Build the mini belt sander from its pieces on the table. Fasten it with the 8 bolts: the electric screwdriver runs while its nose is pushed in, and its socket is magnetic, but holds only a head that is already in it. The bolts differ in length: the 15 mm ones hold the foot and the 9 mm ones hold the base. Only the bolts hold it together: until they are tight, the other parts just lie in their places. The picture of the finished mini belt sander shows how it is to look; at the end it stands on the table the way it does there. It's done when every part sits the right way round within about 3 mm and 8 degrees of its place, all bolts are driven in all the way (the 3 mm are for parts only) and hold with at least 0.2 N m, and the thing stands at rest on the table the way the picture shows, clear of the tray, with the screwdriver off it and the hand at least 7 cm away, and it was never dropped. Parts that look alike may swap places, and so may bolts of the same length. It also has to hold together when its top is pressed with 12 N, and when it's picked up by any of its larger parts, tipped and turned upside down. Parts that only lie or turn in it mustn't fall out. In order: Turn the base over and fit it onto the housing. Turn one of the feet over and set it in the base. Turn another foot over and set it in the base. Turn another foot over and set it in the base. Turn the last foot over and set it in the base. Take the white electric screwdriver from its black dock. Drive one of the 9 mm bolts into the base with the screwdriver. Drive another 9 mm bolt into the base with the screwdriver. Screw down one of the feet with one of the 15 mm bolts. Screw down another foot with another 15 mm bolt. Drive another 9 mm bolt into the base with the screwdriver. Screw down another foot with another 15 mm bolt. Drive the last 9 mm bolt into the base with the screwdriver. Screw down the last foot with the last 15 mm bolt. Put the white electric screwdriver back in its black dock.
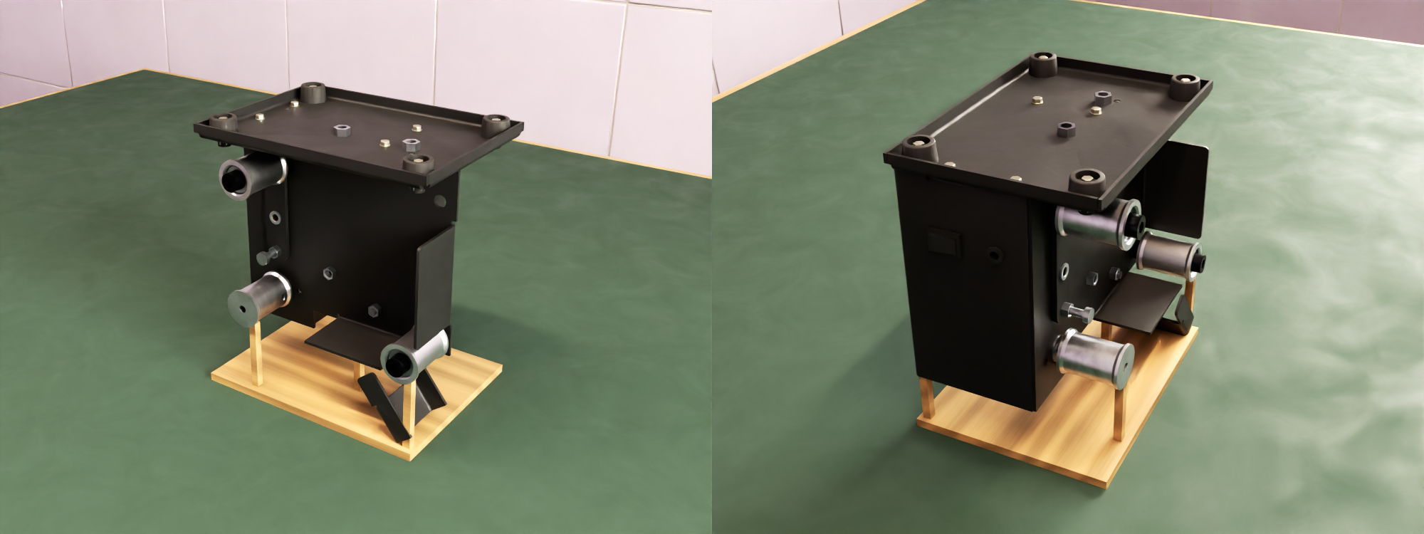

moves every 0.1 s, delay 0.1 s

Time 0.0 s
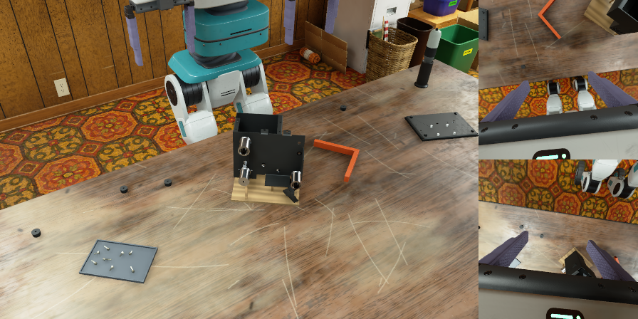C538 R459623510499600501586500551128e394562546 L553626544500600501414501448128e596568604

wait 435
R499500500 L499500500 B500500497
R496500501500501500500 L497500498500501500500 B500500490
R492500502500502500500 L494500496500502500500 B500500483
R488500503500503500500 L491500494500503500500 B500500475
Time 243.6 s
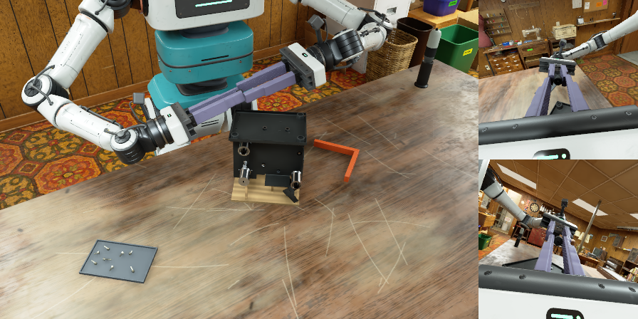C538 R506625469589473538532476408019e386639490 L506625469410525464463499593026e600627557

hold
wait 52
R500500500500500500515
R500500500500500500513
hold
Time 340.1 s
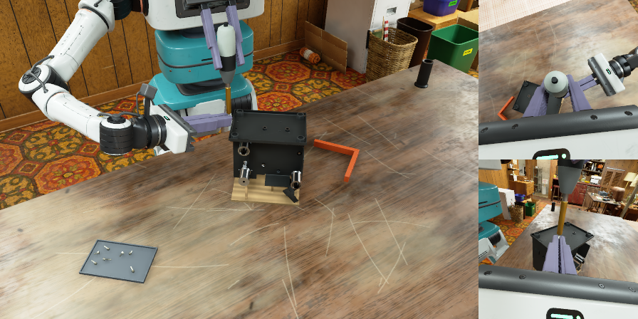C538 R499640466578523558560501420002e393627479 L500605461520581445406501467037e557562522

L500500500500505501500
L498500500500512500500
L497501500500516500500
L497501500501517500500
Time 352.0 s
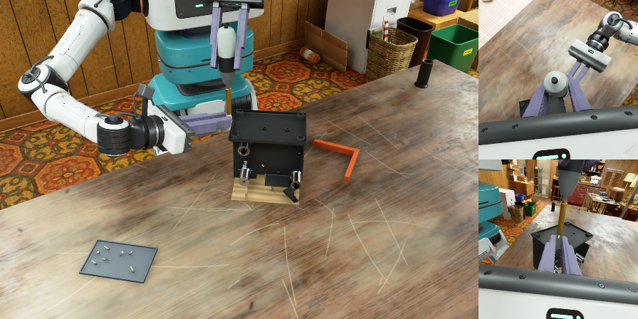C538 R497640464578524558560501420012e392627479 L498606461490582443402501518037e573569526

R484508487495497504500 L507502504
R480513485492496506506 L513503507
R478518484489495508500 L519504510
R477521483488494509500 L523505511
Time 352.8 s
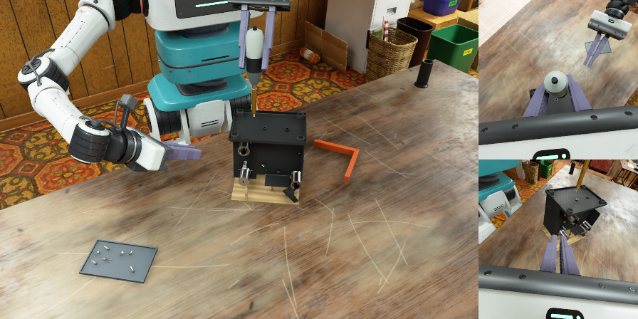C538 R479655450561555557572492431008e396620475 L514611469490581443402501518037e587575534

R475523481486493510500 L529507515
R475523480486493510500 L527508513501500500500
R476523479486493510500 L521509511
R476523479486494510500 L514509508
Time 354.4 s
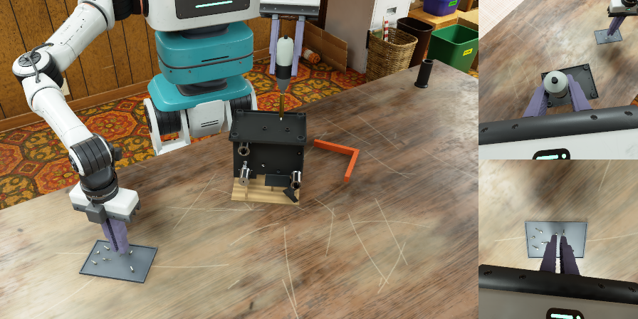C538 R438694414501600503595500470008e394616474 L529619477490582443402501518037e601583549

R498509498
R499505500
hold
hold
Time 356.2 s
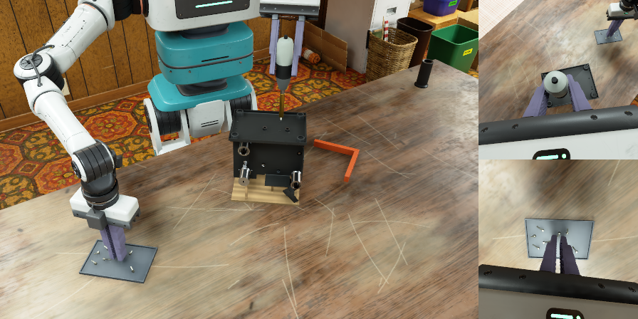C538 R437697414500600501596501471008e394617474 L529619477490582443402501518037e601583549

hold
hold
hold
hold
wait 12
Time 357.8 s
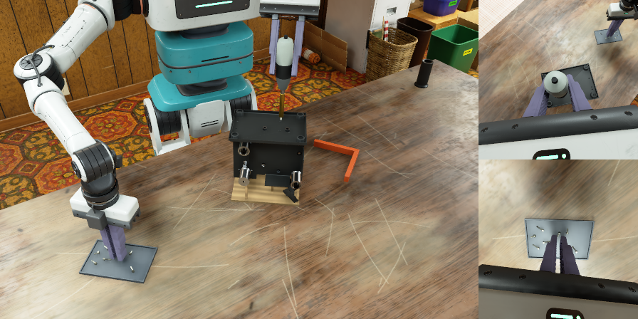C538 R437697414500600501596501471008e395617474 L529619477490582443402501518037e601583549

hold
hold
hold
hold
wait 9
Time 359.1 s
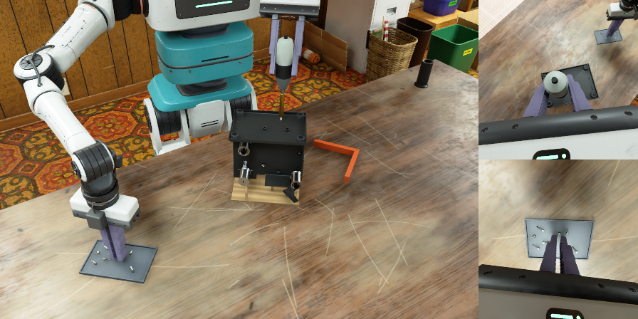C538 R437697414500600501596501471008e395617474 L529619477490582443402501518037e601583549

hold
hold
hold
hold
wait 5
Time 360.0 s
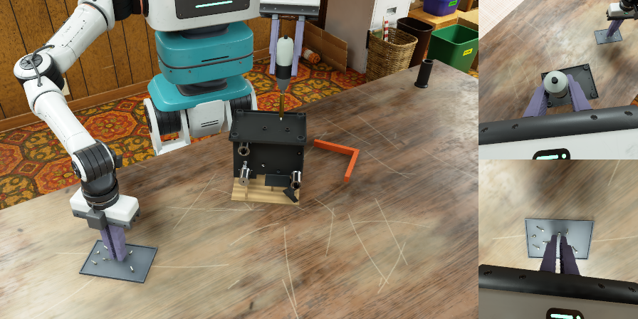C538 R437697414500600501596501471008e395617474 L529619477490582443402501518037e601583549

hold
hold
hold
hold
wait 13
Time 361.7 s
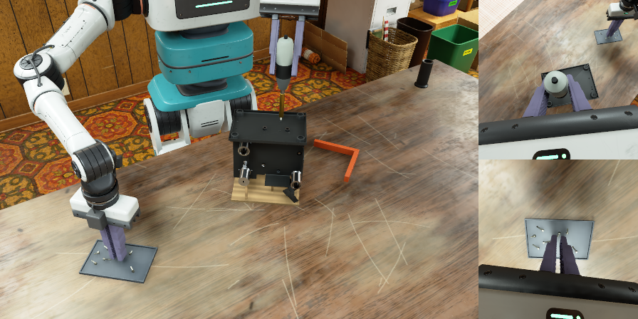C538 R437697414500600501596501471008e395617474 L529619477490582443402501518037e601583549

hold
hold
hold
hold
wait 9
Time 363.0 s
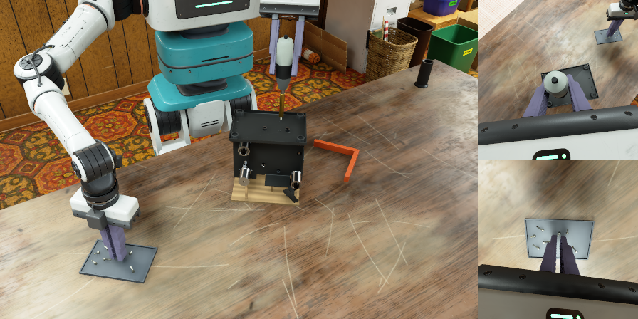C538 R437697414500600501596501471008e395617474 L529619477490582443402501518037e601583549

hold
hold
hold
hold
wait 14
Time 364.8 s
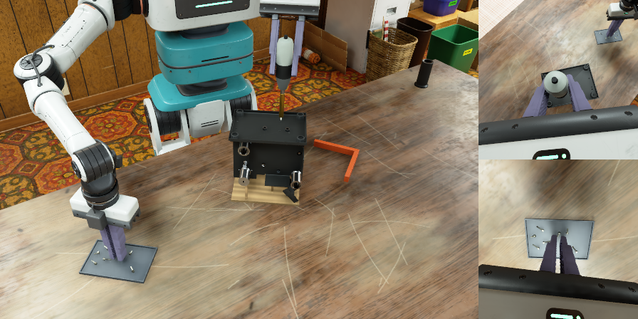C538 R437697414500600501596501471008e395617474 L529619477490582443402501518037e601583549

hold
hold
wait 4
L499500500
R500501500 L499502501
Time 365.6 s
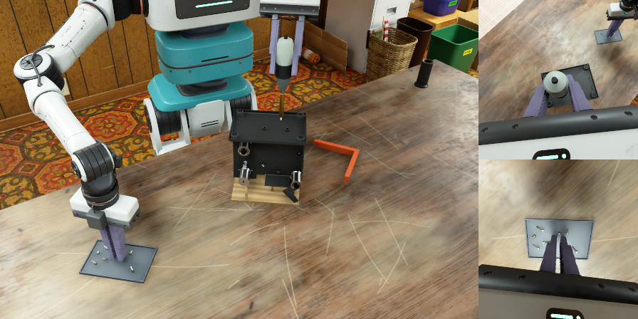C538 R437697414500600501596501471008e395617474 L529619477490582443402501518037e601583549

R500503500 L499502501
R500504500
R500505500 L500500500
R500505500 L501501500
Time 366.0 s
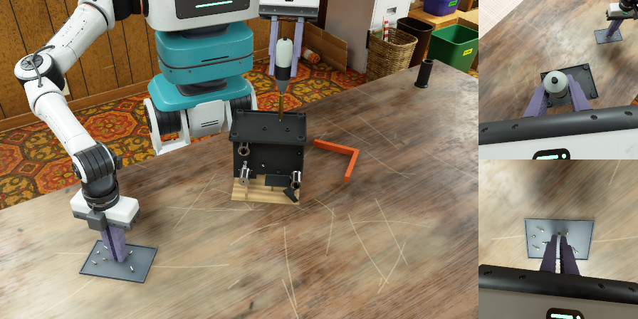C538 R437698414500600501596501471008e395618474 L529620477490582443402501518037e601583549

R500503500
R500502500500500500492 L500500501
hold
L499501500
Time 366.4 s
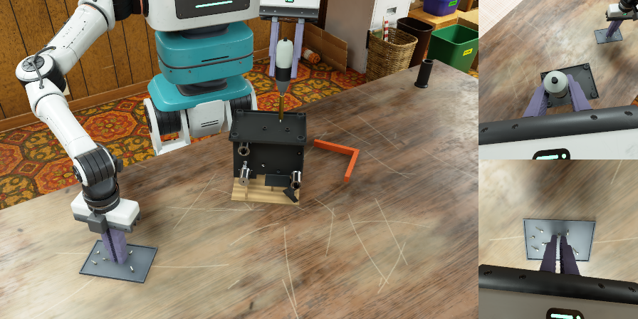C538 R437699414500600501596501471008e395618474 L529620477490582443402501518037e601583549

L500501500
hold
hold
hold
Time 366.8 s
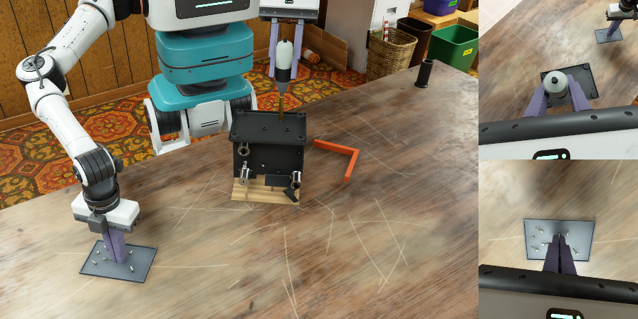C538 R437699414500600501596501471002e395618474 L529621477490582443402501518037e601584549

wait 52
R500499500
R500498500 L500501501
R500494501 L500503501
R502490502501501499500 L500504500
R505486505503502498500 L501504500
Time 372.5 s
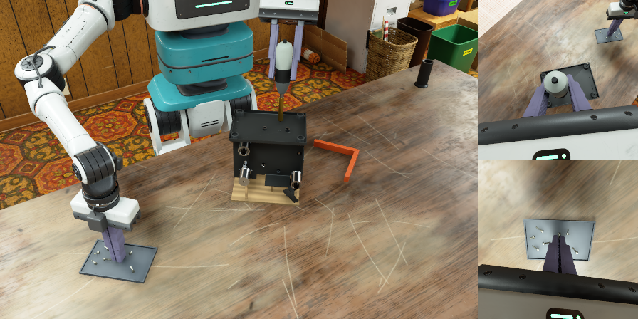C538 R438697414500600502595500470002e395617474 L529622477490581443402501518037e601584549

R508481508505502496500 L500506500
R511476511507503495500 L500506500
R515473513509504494500
R518472514510505493500 L500505500
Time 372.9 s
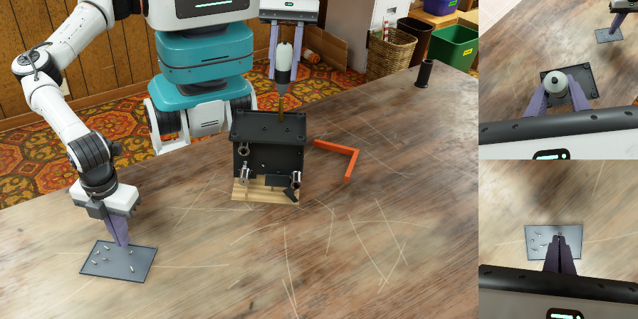C538 R442687419508599511594497465002e395614474 L529622477490581443402501517037e601585549

R519472515511506493500
R519472516512506492500
R519471516512505492500e504491497
R519471515511505492500 Le501499501
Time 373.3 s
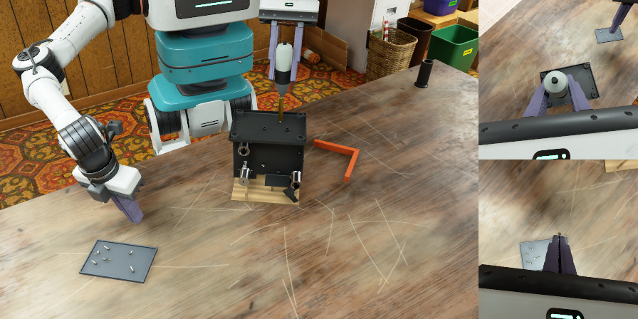C538 R451674426521594527590493456002e396611472 L529622477490581443402501517037e601585549

R519471515511505492500
R518471515511505492500
R518471515512506492500 L500505500
R519471515512506492500
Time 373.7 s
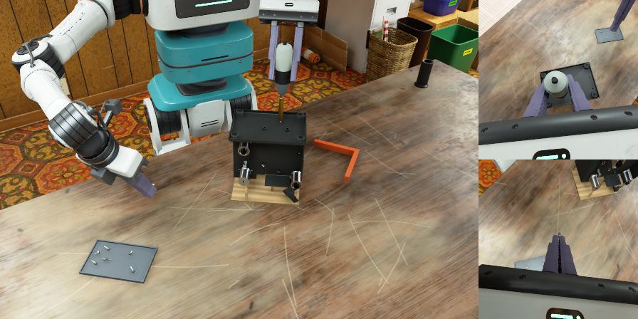C538 R459661433534585539585490448002e398609471 L529622477490581443402501517037e601584549

R519470515511505492500 L500505500
R519470515511505492500
R519471515511505492500
R520473515512506492500 L500505500
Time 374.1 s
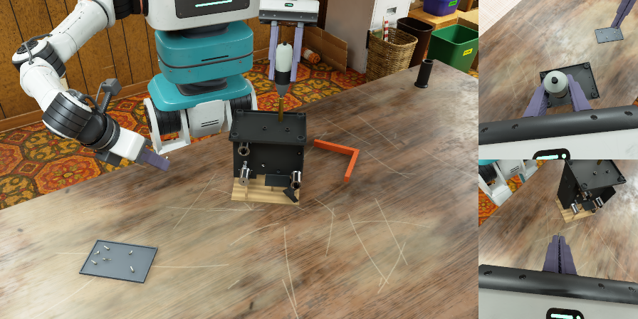C538 R466649439546575548580490440002e398608471 L529623477490581443402501517037e601584549

R520477516512506492500
R522484518511505492500
R524491520511505492500
R526496521511506492500
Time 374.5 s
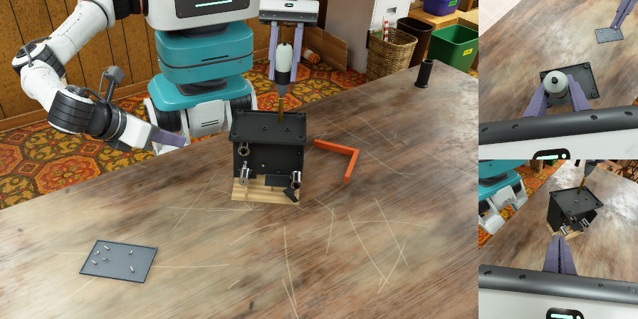C538 R477640448559558556572493431002e396612473 L529623477490581443402501517037e601584549

R527501521511506492500
R528504521511506492500 L500505501
R529505521512506491500
R527504520511505492500
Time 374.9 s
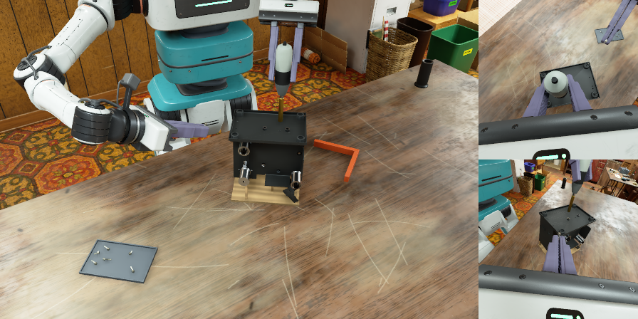C538 R489641457570540559565497424002e394621476 L529623478490581442402501517037e602584549

R524502518509505493500 L500505500501500500500
R520500515508504494500
R515498511506503496500
R510497507504502497500
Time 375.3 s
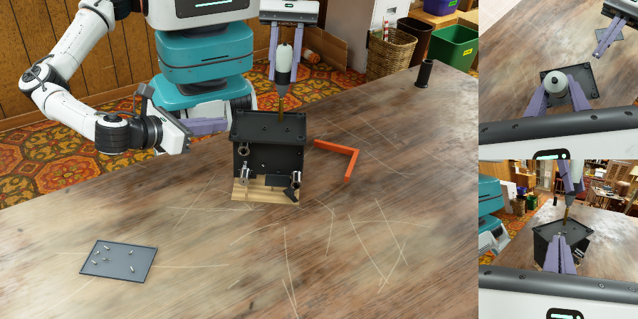C538 R498641464577527558560501420002e393627479 L529623477490581443401500517037e602584549

R504496503
R501498501
R500499500
hold
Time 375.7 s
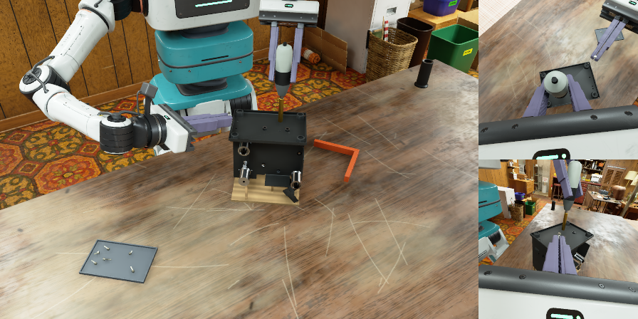C538 R499640465578525558560501420002e393627479 L529623477490581443401501517037e602584549

L500505501
hold
hold
hold
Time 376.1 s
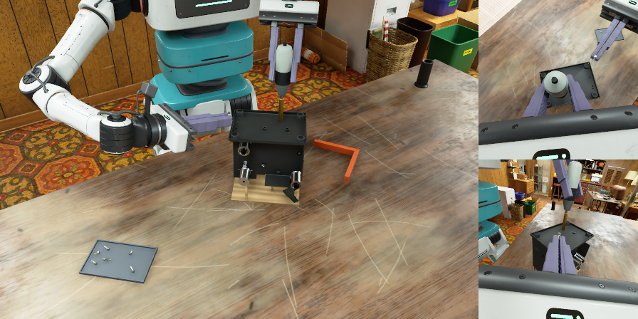C538 R499640465578525558560501420002e393627479 L529623477491581442401500516037e602584549

hold
hold
hold
L500504500
L500502500
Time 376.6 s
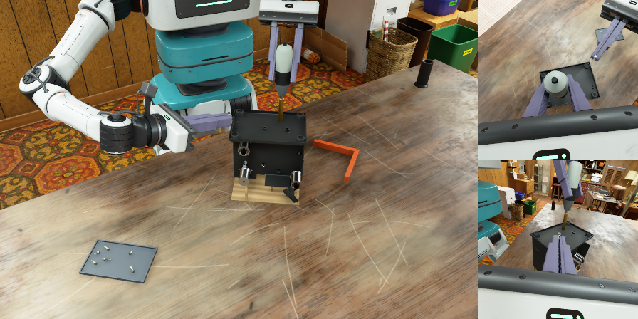C538 R499640465578525558560501420002e393627479 L529623478490581442401501517037e602584549

L500499501
L500496501
L500492501
L499486501
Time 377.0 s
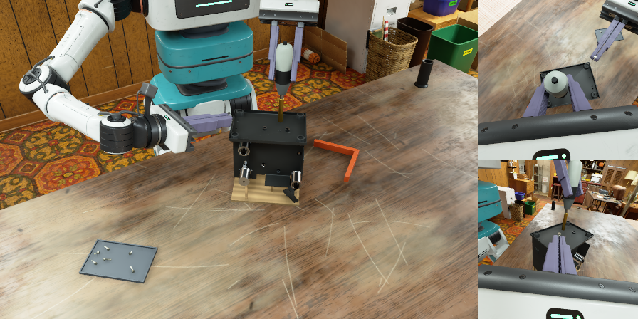C538 R499640465578525558560501420002e393627479 L529622477490581443401500517037e602584549

L499486501
hold
hold
hold
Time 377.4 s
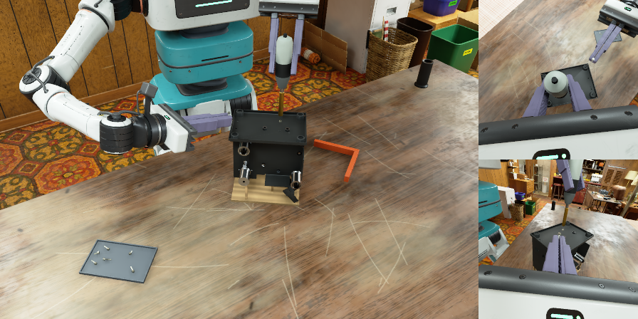C538 R499640465578525558560501420002e393627479 L529618478491582443402501517037e601582549

hold
hold
L500499500
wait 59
L499498500
L499496500
L495493498500499500500
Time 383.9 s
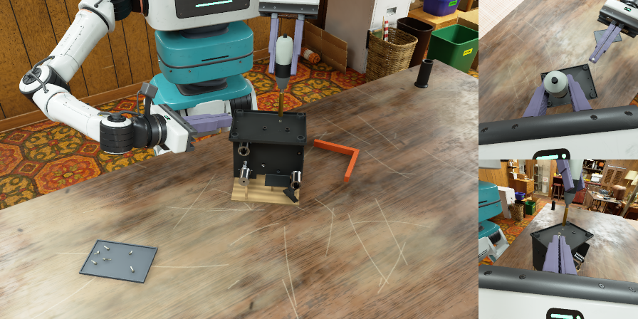C538 R499640465578525558560501420002e393627479 L529618477490582443402500517037e601582549

L490489495500498500500
L483484490500496500500
L476480486499495500500
L470479482499494500500e469477473
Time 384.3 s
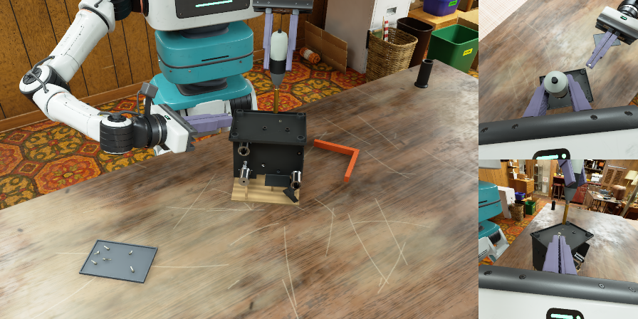C538 R499640465578525558560501420002e393627479 L525614475492582443401500514037e596578544

L465480480499494500500
L464482479500493500500
L466486480500493501500
L472490483499495501500
